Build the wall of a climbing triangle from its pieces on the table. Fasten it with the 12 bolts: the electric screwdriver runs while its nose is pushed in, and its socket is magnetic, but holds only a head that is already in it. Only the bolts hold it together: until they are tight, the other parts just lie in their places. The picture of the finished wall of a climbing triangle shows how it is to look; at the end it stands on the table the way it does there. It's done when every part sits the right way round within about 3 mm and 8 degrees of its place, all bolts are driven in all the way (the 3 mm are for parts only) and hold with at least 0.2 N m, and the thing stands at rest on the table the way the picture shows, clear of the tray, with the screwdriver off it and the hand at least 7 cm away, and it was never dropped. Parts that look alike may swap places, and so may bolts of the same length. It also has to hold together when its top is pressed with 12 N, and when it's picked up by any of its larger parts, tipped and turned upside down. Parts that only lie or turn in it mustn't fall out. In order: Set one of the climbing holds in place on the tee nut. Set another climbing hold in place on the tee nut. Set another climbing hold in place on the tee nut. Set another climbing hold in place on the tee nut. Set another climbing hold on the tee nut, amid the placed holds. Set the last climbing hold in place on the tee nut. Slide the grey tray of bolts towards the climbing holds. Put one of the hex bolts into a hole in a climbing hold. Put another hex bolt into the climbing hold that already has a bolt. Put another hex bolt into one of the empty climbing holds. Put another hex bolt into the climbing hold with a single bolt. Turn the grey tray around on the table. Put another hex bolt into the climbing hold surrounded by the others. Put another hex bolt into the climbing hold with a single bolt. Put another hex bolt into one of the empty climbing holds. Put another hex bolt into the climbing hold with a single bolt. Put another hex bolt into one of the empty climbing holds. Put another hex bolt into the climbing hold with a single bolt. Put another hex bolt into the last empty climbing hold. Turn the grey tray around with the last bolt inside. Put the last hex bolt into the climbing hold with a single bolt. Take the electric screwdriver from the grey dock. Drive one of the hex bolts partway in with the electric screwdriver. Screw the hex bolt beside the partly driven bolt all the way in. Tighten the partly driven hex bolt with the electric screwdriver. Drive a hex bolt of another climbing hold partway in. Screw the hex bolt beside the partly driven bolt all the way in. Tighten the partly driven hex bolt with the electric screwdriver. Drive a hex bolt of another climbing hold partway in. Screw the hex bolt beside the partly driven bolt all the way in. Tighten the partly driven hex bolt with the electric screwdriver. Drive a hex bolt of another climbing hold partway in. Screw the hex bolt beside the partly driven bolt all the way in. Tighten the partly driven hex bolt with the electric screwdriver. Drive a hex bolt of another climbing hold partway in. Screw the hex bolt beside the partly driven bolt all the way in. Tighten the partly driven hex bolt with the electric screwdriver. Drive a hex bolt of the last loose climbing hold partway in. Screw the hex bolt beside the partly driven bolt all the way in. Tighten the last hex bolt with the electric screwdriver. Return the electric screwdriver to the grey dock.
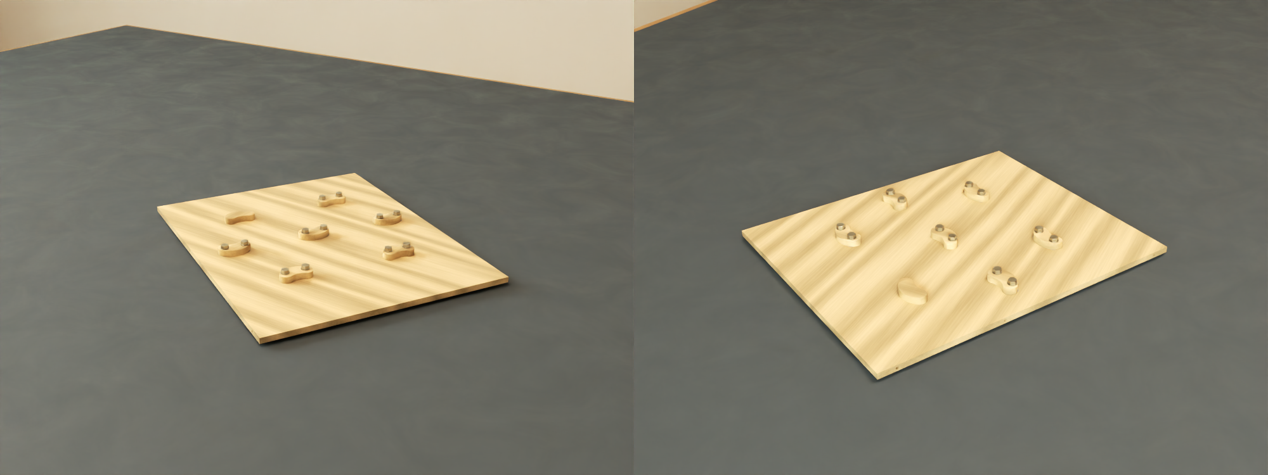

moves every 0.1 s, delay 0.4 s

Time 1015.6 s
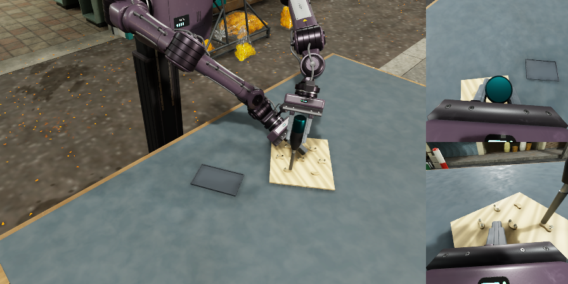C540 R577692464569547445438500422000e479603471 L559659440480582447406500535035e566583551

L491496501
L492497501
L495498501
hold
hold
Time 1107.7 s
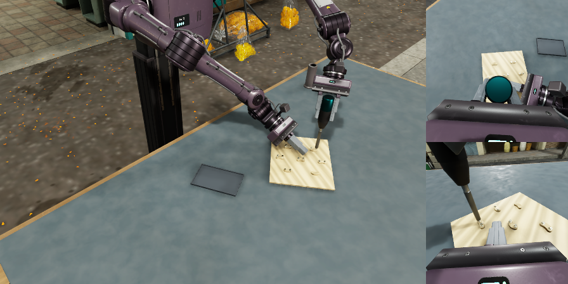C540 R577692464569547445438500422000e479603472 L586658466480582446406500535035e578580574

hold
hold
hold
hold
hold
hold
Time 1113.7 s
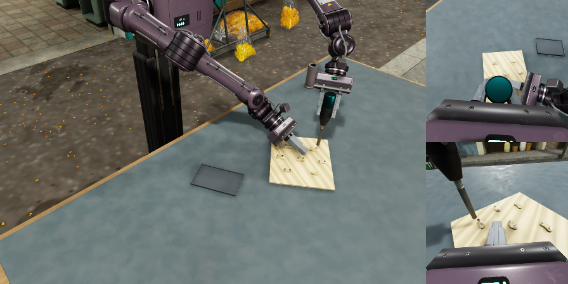C540 R577692464569547445438500422000e479603472 L587657468480582446406500535035e579579576

L497500499
L497499498
L497499497
hold
hold
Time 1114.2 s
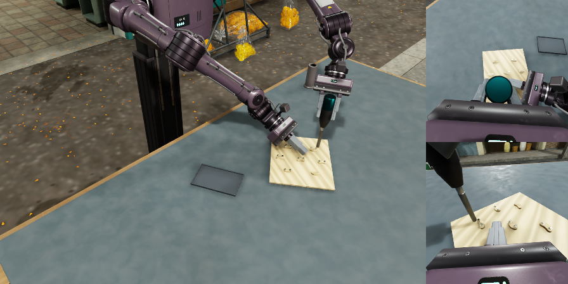C540 R577692464569547445438500422000e479603472 L587659468480582446406500535035e578580576

L500497500
L501494501
L500492500
L497493498
L495494496
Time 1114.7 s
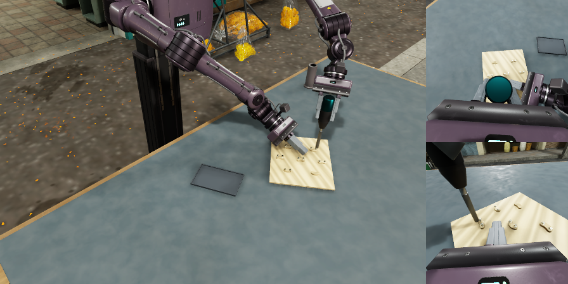C540 R577692464569547445438500422000e479603472 L586659467480582446406500535035e578580575

L494494496
L496495497
hold
hold
hold
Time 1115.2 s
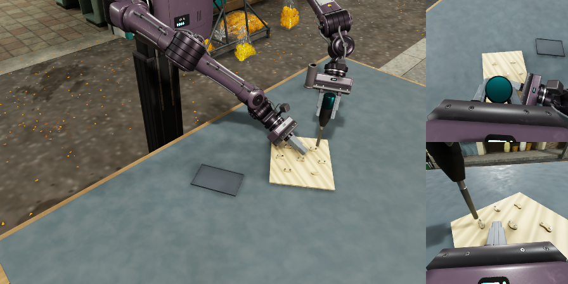C540 R577692464569547445438500422000e479603472 L586657466480582446406500535035e578579575

hold
hold
hold
hold
hold
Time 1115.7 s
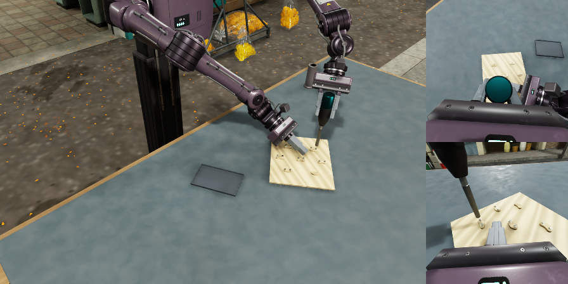C540 R577692464569547445438500422000e479603472 L585656465480582446406500535035e578579574

hold
hold
hold
hold
hold
hold
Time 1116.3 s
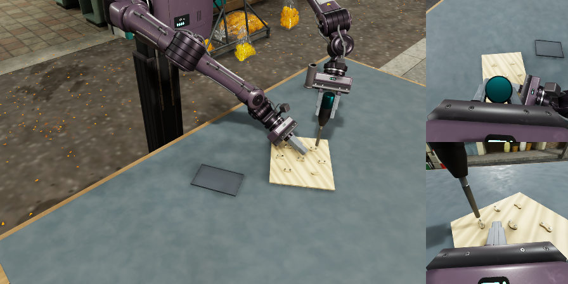C540 R577692464569547445438500422000e479603472 L585656465480582446406500535035e578579574

hold
hold
hold
hold
hold
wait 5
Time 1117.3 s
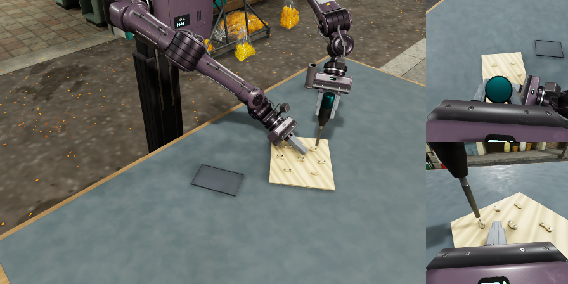C540 R577692464569547445438500422000e479603472 L585656465480582446406500535035e578579574

hold
hold
hold
hold
hold
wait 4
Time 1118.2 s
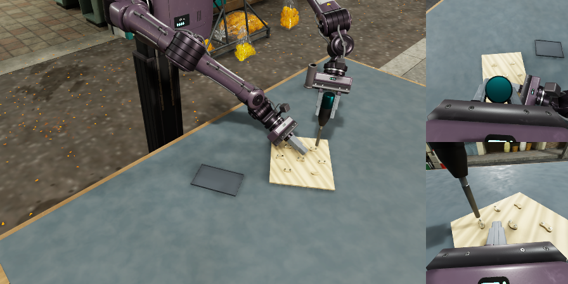C540 R577692464569547445438500422000e479603472 L585656465480582446406500535035e578579574

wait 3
L499501499
L499503498
L499503499
L499502500
L499502500
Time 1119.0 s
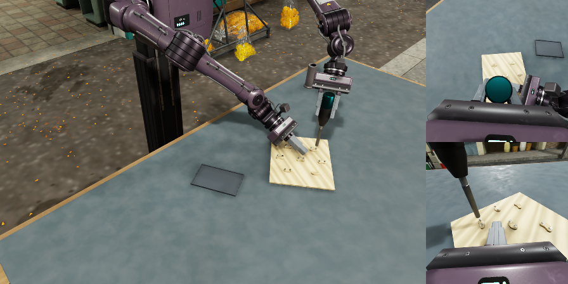C540 R577692464569547445438500422000e479603472 L585656465480582446406500535035e578579574

L499502500
L499502500
L499501501
L499500501
L499500501
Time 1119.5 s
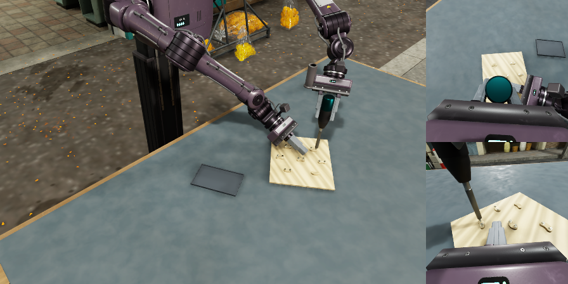C540 R577692464569547445438500422000e479603472 L585658465480582446406500535035e578580573

L499500501
L499499501
hold
hold
L499500500
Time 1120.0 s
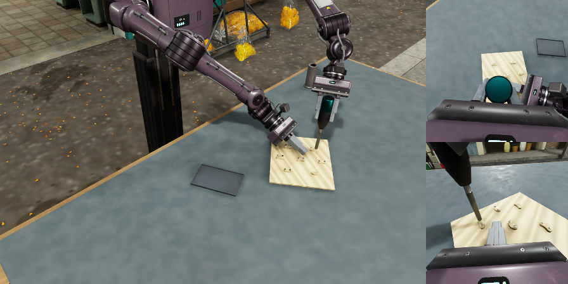C540 R577692464569547445438500422000e479603472 L585659465480582446406500535035e578580574

hold
L499500500
hold
hold
hold
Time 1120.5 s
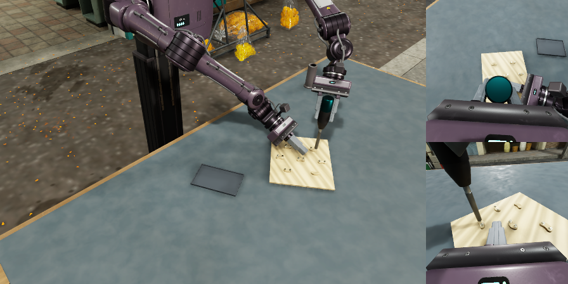C540 R577692464569547445438500422000e479603472 L585659465480582446406500535035e578580574

hold
hold
hold
hold
hold
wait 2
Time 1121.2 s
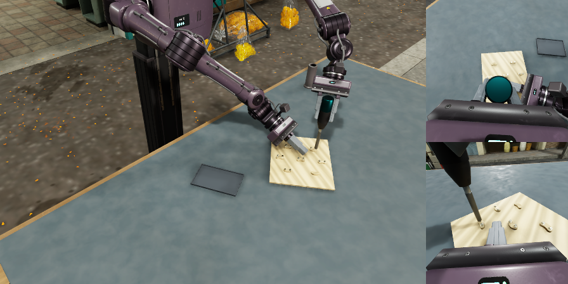C540 R577692464569547445438500422000e479603472 L585659465480582446406500535035e578580574

hold
hold
hold
hold
hold
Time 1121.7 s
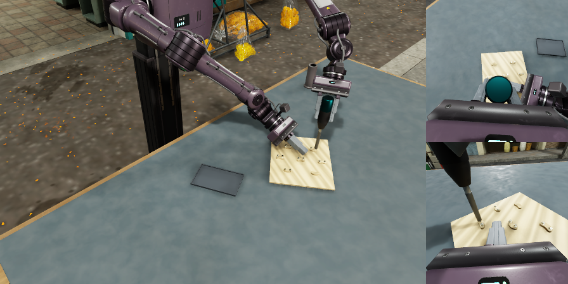C540 R577692464569547445438500422000e479603472 L585659466480582446406500535035e578580574

hold
hold
hold
hold
hold
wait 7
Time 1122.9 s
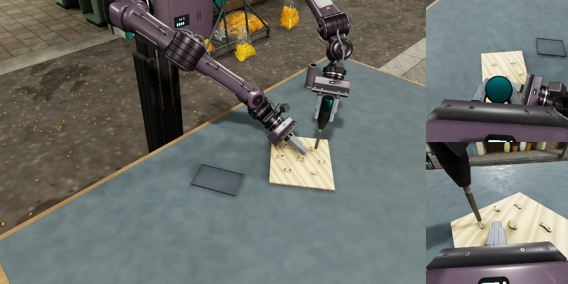C540 R577692464569547445438500422000e479603472 L585659466480582446406500535035e578580574

L499501500
L499503500
L499505500
L499506499
L499506499
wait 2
L499505500
hold
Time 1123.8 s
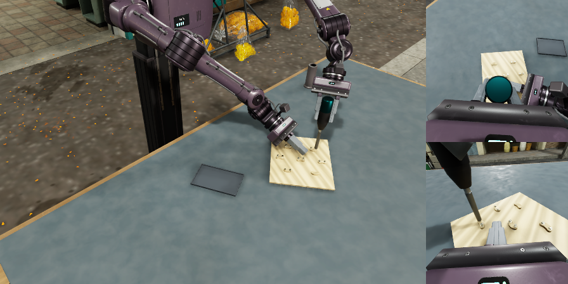C540 R577692464569547445438500422000e479603472 L585660465480582446406500535035e578581573

hold
L499504500
hold
hold
hold
